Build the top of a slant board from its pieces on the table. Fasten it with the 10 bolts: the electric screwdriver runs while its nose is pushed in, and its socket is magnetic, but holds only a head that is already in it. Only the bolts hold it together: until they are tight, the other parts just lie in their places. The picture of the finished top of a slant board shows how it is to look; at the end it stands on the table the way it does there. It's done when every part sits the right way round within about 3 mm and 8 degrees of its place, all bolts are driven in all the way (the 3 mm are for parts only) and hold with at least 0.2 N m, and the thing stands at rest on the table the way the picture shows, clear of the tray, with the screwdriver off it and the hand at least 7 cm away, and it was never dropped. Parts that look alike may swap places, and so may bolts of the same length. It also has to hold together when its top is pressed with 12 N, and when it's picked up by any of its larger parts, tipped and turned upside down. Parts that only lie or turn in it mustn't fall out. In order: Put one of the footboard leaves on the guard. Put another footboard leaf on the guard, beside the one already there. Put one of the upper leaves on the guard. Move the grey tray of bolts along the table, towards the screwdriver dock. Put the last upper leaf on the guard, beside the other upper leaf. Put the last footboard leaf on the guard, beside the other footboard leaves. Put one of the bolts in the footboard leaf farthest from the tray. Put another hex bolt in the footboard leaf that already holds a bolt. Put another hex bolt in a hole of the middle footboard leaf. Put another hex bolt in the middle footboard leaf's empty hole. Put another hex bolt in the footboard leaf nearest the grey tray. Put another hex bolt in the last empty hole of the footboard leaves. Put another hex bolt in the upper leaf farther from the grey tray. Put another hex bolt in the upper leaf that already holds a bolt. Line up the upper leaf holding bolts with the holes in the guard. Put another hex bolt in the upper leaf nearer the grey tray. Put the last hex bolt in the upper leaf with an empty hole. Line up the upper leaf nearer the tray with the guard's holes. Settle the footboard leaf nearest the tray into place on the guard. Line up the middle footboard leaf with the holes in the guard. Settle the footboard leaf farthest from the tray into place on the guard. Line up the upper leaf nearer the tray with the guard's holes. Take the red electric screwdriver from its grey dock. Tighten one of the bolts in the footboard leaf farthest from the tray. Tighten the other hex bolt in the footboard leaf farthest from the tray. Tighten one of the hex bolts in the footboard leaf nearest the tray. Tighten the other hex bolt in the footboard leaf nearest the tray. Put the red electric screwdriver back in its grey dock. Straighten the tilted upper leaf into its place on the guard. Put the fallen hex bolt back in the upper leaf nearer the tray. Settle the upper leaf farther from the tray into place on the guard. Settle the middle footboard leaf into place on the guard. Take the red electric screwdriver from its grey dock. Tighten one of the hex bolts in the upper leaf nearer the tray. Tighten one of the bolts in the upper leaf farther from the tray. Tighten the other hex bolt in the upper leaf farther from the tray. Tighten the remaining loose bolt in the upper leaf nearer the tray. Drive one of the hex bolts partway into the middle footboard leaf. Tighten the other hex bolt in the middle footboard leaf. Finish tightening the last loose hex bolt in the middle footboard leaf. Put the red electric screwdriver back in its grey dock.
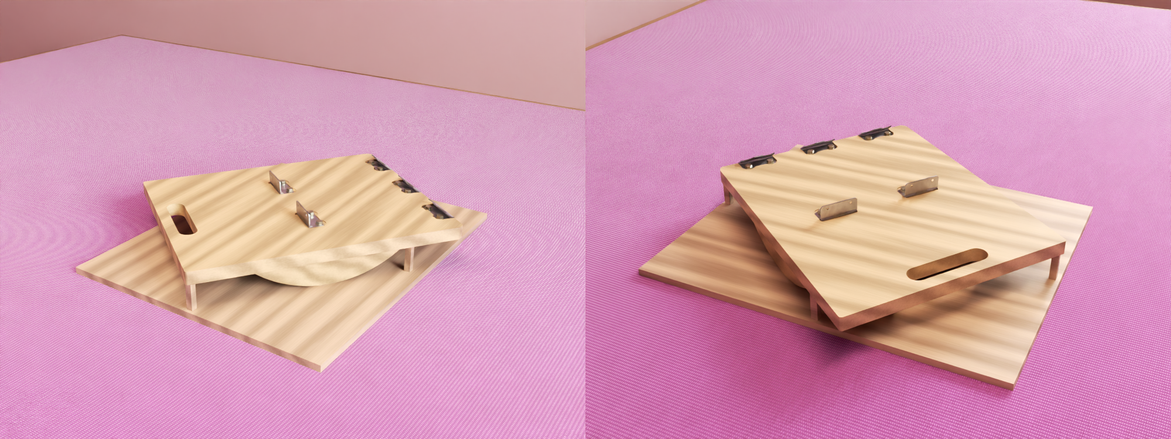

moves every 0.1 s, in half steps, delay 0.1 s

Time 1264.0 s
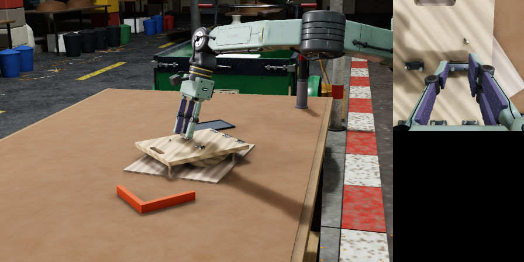C516 R488603608474595484448500586031e566533553

hold
hold
hold
hold
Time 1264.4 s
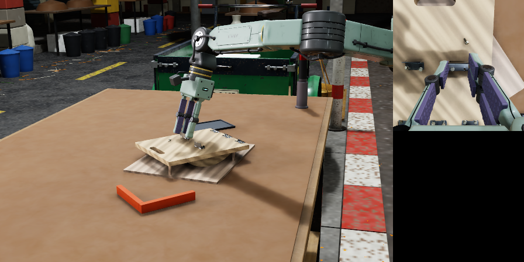C516 R488603608474595484448500586031e566533553

R499500501497500500500
hold
R497500500497500500500
R499500499
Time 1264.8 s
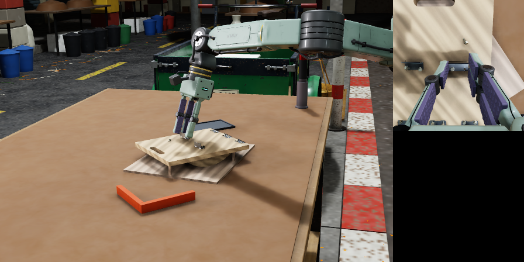C516 R488603608474595482448501586031e566533554

hold
hold
hold
hold
hold
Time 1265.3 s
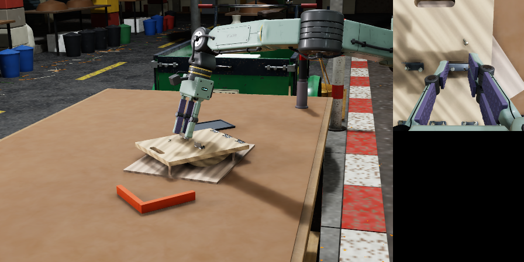C516 R488603608474595482448502586031e566533554

hold
hold
R501500499500500503500
hold
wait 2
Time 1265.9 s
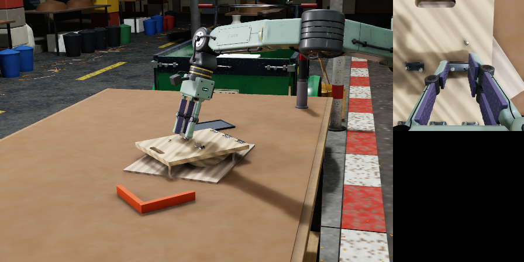C516 R488603608472594482448501586031e566533554

hold
hold
hold
hold
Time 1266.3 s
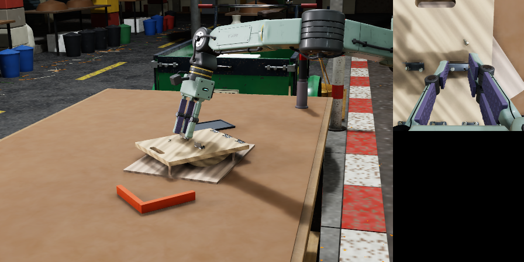C516 R488603608472594482448501586031e566533554

hold
hold
R500500500501500499500
R497500500503500497500
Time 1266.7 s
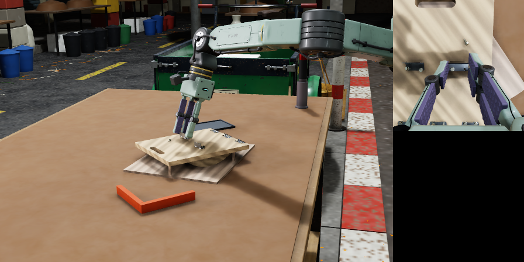C516 R488603608472594482448501586031e566533554

hold
R500500500
hold
hold
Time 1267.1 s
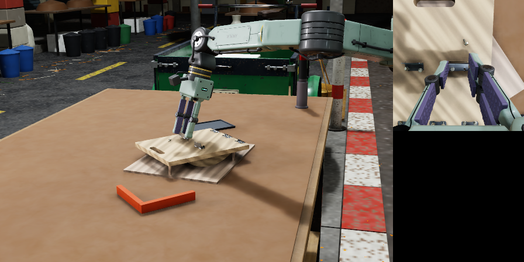C516 R488603608474595483448501586031e566533554

hold
hold
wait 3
R500500500500500497500
hold
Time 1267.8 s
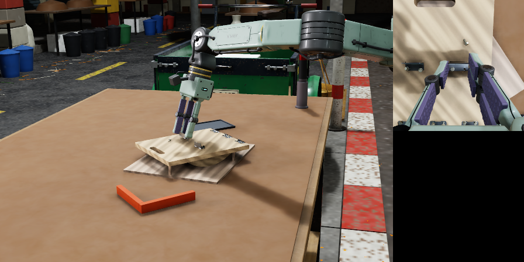C516 R488603608474595483448501586031e566533554

hold
hold
hold
hold
hold
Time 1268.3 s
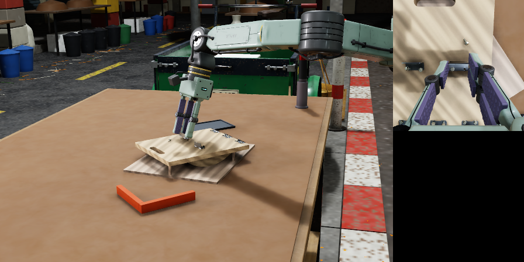C516 R488603608475595483448501586031e566533554

hold
hold
R500502500
R500504500
R500506500
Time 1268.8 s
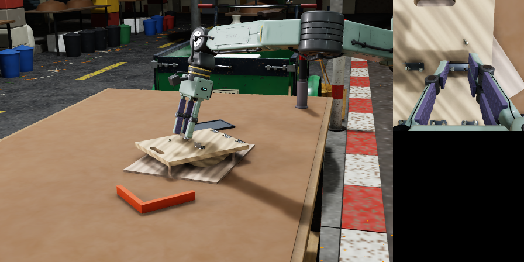C516 R488603608475595483448501586031e566534554

hold
hold
hold
hold
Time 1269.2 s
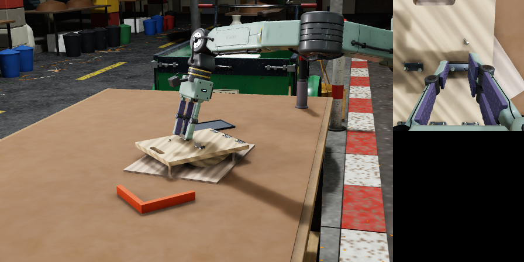C516 R488604608475595483448502586031e566534554

hold
hold
hold
hold
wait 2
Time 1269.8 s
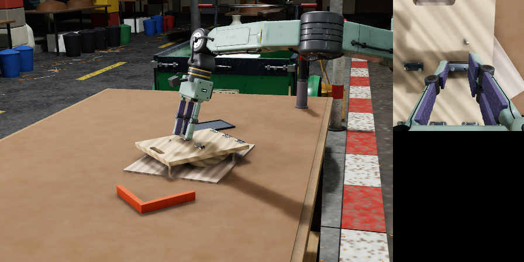C516 R488604608475595483448501586031e566534554

hold
hold
hold
hold
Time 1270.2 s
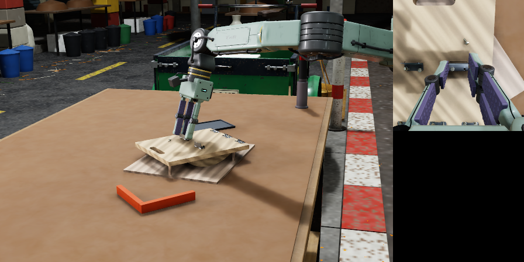C516 R488604608475595483448501586031e566534554

hold
hold
hold
hold
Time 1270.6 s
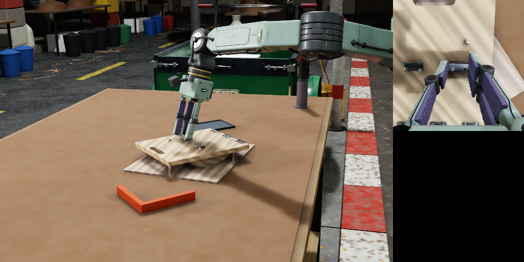C516 R488604608475595483448501586031e566534554

hold
hold
hold
hold
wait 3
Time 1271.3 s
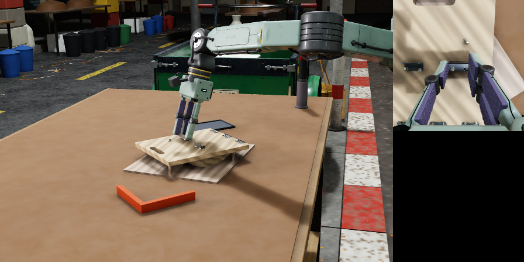C516 R488604608475595483448501586031e566534554

hold
hold
hold
hold
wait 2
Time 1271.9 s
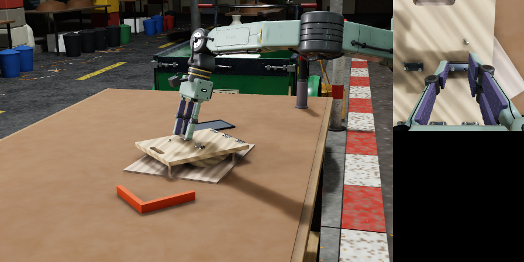C516 R488604608475595483448501586031e566534554

hold
hold
hold
hold
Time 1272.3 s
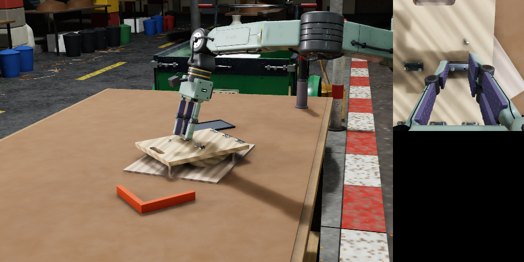C516 R488604608475595483448501586031e566534554

hold
hold
hold
hold
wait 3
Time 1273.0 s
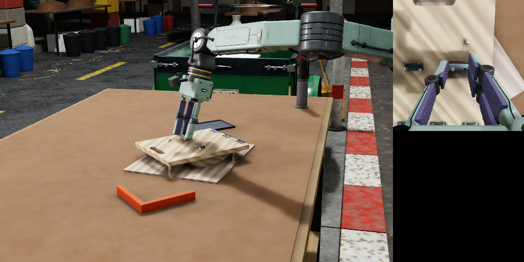C516 R488604608475595483448501586031e566534554

hold
hold
hold
hold
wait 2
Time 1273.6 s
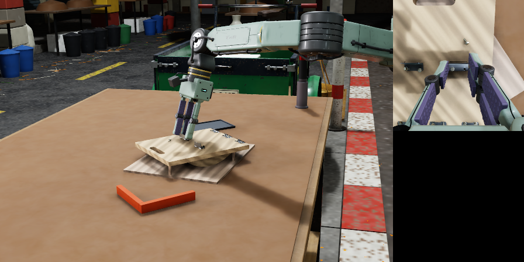C516 R488604608475595483448501586031e566534554

hold
hold
hold
hold
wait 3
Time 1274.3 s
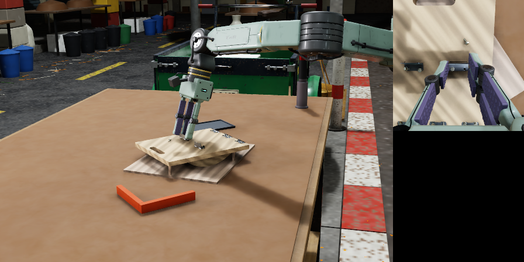C516 R488604608475595483448501586031e566534554

hold
hold
hold
R500500500501500499500
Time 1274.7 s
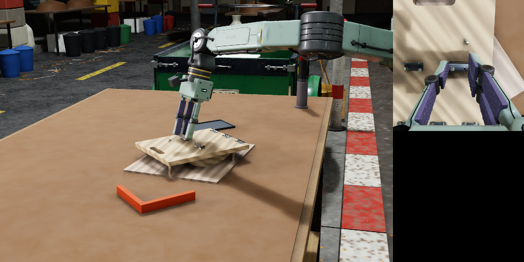C516 R488604608475595483448501586031e566534554

R497500500503500497500
R497500500503500497500
R500502500503500497500
R501502499503500497500
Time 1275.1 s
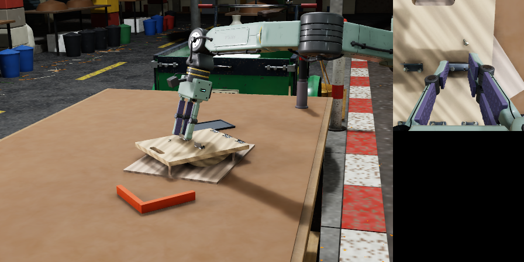C516 R487604608476596485448501586031e565534554

R499502499503500497500
R499502499501500496500
R500504500501500496500
R501504501503500497500
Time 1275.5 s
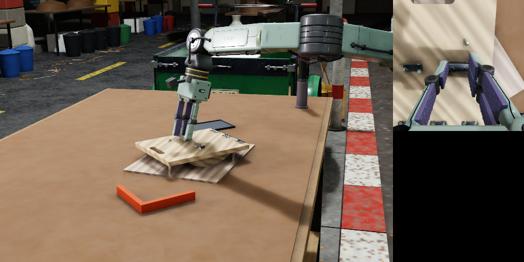C516 R487604608478597486448501586031e565535554

R501504501503500497500
R500506500
hold
hold
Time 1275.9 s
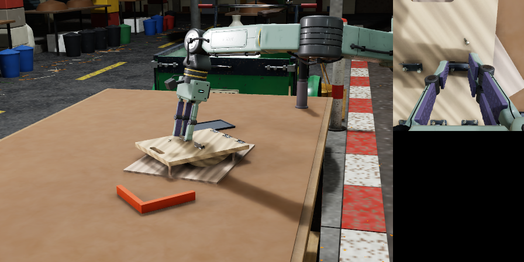C516 R488604608480597488448500586031e565536554

hold
hold
hold
hold
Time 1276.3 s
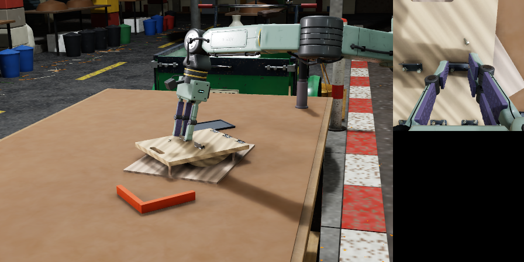C516 R488604608480597488448500586031e565536554

hold
hold
hold
hold
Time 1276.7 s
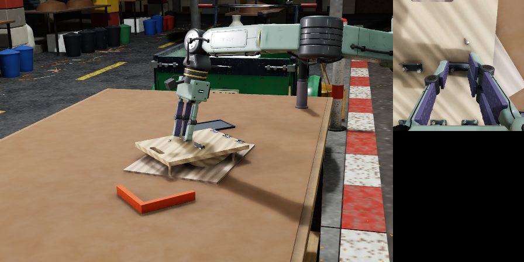C516 R488604608480597488448500586031e565536554

hold
hold
hold
hold
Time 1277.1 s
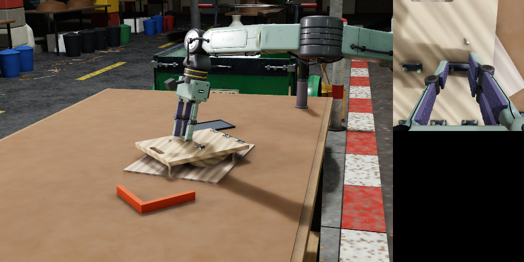C516 R488604608480597488448500586031e565536554

hold
hold
hold
hold
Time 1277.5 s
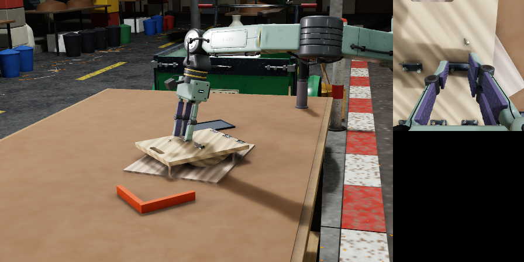C516 R488604608480597488448500586031e565536554

hold
hold
hold
hold
